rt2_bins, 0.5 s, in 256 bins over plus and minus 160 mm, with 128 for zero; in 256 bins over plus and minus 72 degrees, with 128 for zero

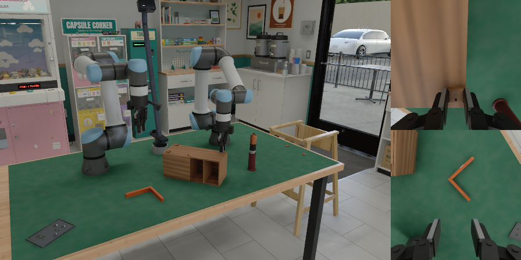R 429 -277 331, 1 0 -100, 77 -64 1, 40. L 474 142 165, 0 0 -100, -61 79 0, 20. Camera 1676 -737 758, -81 48 -32, 51 86 0

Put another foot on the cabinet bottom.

0 128 128 128 128 128 128 134 128 128 125 128 128 128 212
